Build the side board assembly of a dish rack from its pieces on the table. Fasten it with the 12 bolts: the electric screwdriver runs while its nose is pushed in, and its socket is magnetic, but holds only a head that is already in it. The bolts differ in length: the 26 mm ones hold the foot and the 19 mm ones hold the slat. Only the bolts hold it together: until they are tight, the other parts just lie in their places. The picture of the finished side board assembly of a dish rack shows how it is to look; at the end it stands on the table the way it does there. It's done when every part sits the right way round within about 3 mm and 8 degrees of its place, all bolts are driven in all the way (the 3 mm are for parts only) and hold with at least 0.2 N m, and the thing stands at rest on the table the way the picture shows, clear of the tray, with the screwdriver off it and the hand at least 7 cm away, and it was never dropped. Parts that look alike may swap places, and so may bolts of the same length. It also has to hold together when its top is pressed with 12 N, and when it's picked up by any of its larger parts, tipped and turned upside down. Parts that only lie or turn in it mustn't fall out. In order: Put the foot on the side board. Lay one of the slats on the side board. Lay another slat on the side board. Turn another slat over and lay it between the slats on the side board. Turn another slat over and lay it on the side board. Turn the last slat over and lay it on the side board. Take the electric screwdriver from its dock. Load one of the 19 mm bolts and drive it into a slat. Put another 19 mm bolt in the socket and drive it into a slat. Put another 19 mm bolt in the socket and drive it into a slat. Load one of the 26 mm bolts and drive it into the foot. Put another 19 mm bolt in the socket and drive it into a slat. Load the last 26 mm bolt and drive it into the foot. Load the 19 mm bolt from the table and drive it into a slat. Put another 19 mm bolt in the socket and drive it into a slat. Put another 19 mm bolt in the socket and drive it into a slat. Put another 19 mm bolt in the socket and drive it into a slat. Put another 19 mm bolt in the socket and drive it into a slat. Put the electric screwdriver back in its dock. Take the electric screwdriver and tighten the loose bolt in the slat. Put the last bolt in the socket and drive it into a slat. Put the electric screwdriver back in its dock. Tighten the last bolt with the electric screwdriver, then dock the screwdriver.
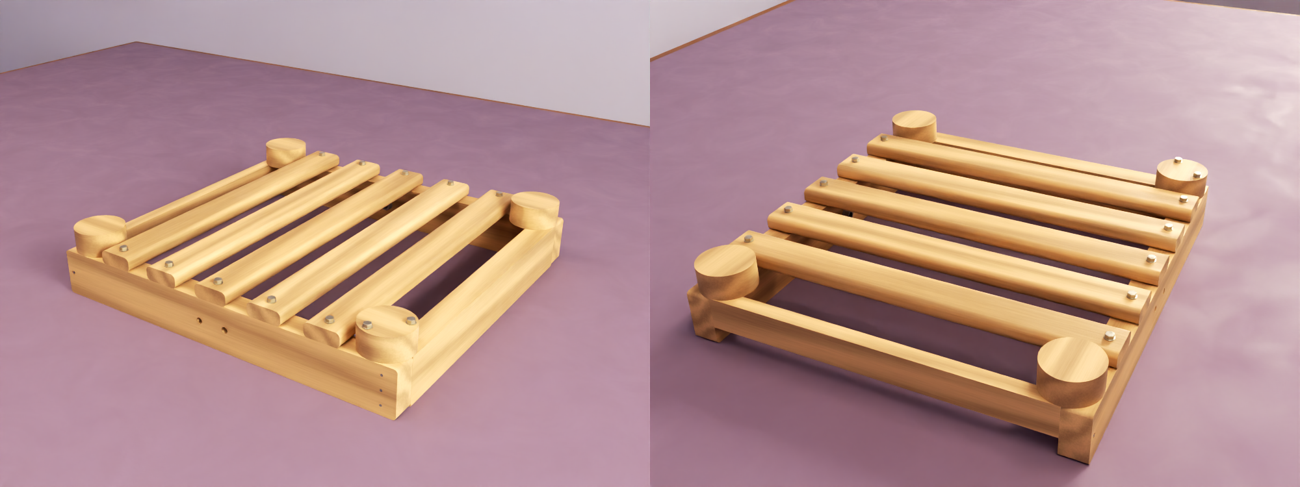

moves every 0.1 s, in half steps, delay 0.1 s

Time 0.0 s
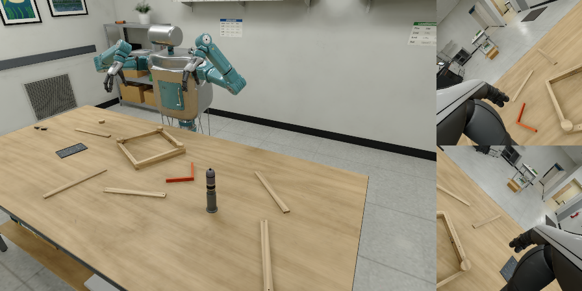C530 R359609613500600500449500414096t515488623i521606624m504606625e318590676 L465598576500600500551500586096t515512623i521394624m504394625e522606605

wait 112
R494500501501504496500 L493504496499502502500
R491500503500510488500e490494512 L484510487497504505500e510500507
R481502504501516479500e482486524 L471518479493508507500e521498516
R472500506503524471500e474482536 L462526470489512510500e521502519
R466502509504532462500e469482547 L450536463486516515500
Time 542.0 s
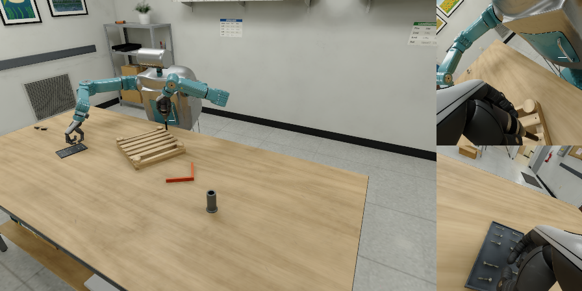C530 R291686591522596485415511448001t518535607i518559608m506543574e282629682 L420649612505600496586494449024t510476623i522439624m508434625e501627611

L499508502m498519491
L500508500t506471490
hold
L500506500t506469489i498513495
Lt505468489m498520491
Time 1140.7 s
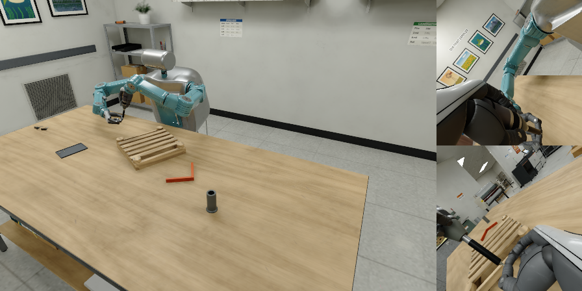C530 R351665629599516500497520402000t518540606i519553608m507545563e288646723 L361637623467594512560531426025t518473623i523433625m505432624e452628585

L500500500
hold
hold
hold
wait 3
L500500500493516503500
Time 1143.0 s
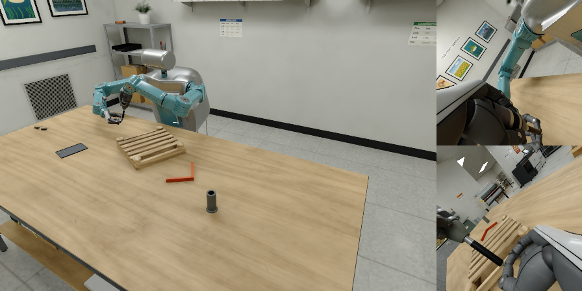C530 R351665629599516500497520402000t517540606i519553608m507545563e288646723 L360638623467594511557529424025t518473623i523433625m505432623e450629585

Rt502505498 L501500498525440488500
L501500498526440486500e539464499
L499500497524440485500
L498498499524440485500
L497498501518454490500
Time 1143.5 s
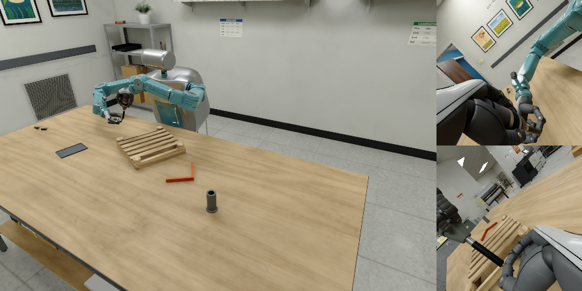C530 R351665629599516500497520402000t518540606i519553608m507545563e288646723 L360638623472595516591532473025t518473623i523433625m505432623e460621585

L497498501509478497500
Rt501504497 L499498502496510502500
L502498501485540509500
L502500501477556514500
L502500501476560515500
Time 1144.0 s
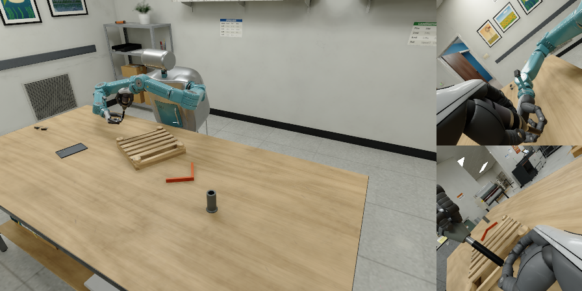C530 R351665629599516500497520402000t518540606i519553608m507545563e288646723 L360638623471594516590532469025t518473623i523433625m505432623e461620585

L501500503477560514500
L501500503475560512500e460524503
L502496501481546511500m500516493
L503490499491522506500
L505486496497506501500
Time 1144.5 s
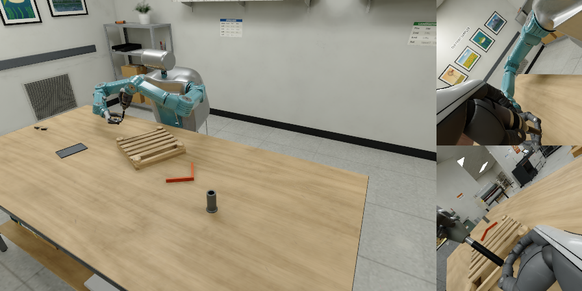C530 R351665629599516500497520402000t518540606i519553608m507545563e288646723 L360638623467593512561531427025t518473623i523433625m505432623e453628585

L505484496
L505484496
L507482497
L508476495
L505474496
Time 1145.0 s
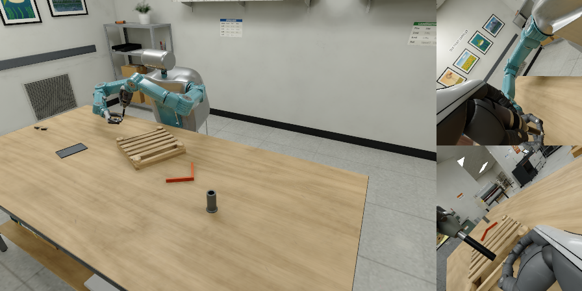C530 R351665629599516500497520402000t518540606i519553608m507545563e288646723 L362634622467594512560530426025t518473623i523433625m505432623e453627585

L504480498
hold
L500496500
hold
hold
hold
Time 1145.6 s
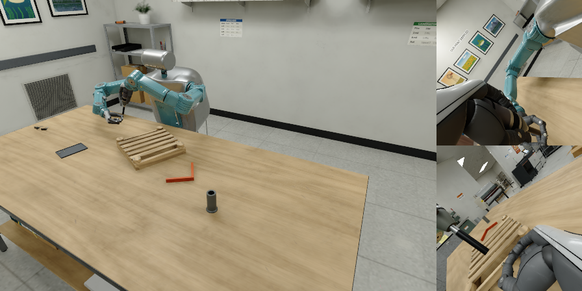C530 R351665629599516500497520402000t518540606i519553608m507545563e288646723 L362631622467594512560530426025t518473623i523433625m505432623e452625585

hold
hold
hold
hold
hold
Rt500504498
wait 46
L500500500
L499510502e503500499
L495516504
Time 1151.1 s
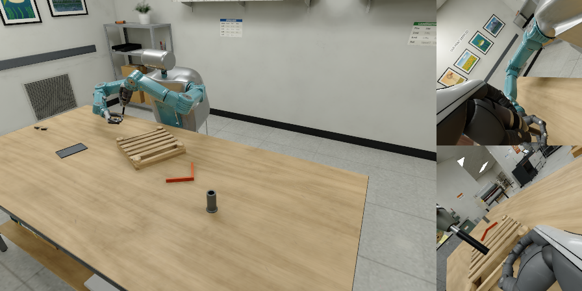C530 R351665629599516500497520402000t518540606i519553608m507545563e288646723 L362631622467594512560530426025t518473623i523433625m505432623e452625585

L495518504
L494516506
L494514506
L494510506
L497508505
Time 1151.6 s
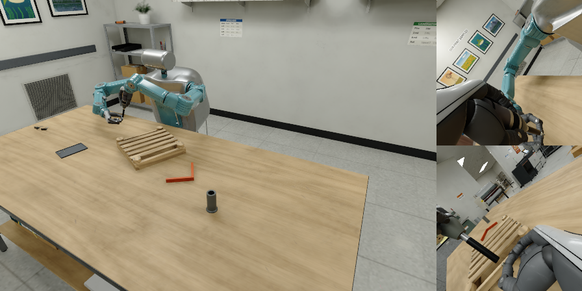C530 R351665629599516500497520402000t518540606i519553608m507545563e288646723 L361636623467594512560530426025t518473623i523433625m505432623e452627585

L498506503
L499504502
L498502499
hold
hold
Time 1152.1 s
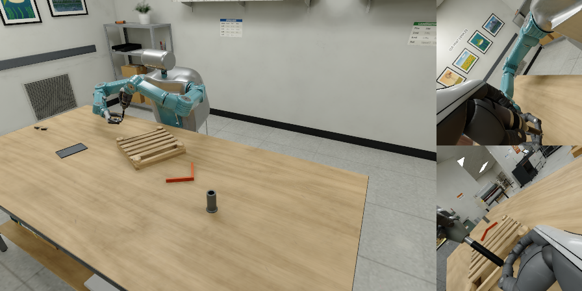C530 R351665629599516500497520402000t518540606i519553608m507545563e288646723 L360638623467594512560530426025t518473623i523433625m505432623e452628585

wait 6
L502500501492518505500
L502502501483542511500
L501502503478556512500e456504512
L501500503475560512500
L502500504475562512500
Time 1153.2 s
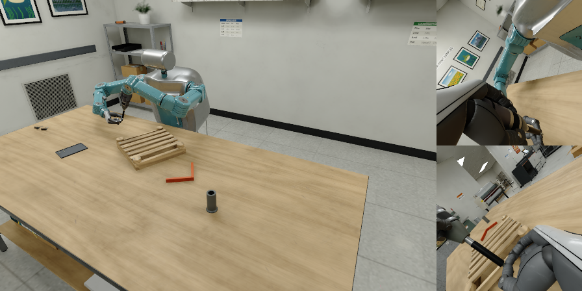C530 R351665629599516500497520402000t518540606i519553608m507545563e288646723 L360638623464593511538525411025t518473623i523433625m505433623e446630586

L503502499475562512500
L501502498482544510500
hold
L500498500505486496500e513496494
L498498499517458489500
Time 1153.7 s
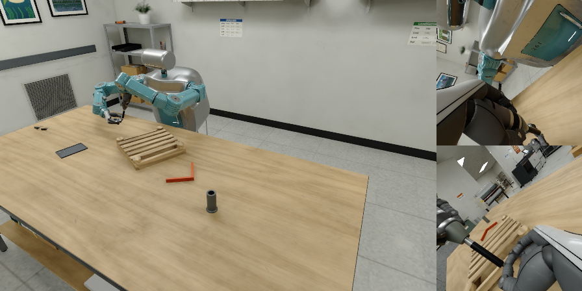C530 R351665629599516500497520402000t518540606i519553608m507545563e288646723 L360638623460591511496511401025t518473623i523433625m505432623e437628590

L498500499523444486500
L497500501523440486500
L498500503523440486500e550498485
L499500504525440488500
Rt501504498 L502500501525440488500
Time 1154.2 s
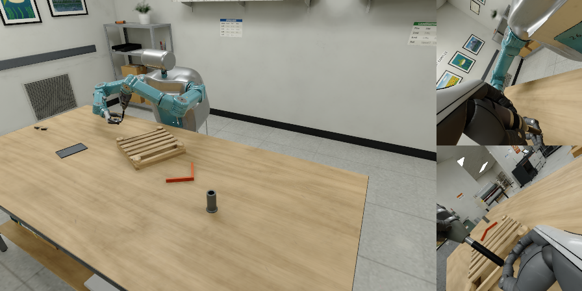C530 R351665629599516500497520402000t518540606i519553608m507545563e288646723 L360638623466593511543526414025t518473623i523433625m505433623e447629586

L503500499526440486500
L501502498526438486500e545470496
L499502497526438486500
L499500497525440488500
L498500499525440488500
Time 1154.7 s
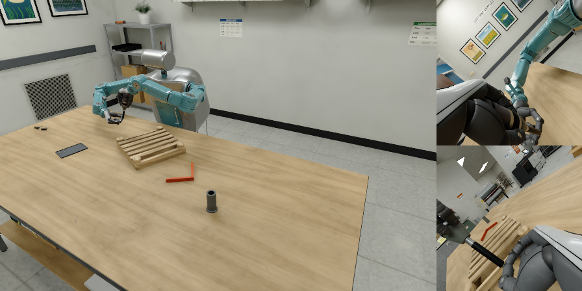C530 R351665629599516500497520402000t517540606i519553608m507545563e288646723 L360638623471594514585533458025t518473623i523433625m505433623e459623584

L497498501518458490500m500515493e513462506
L498498503508482495500
L499498502495512504500
L501498503483542511500
L502500501477558514500
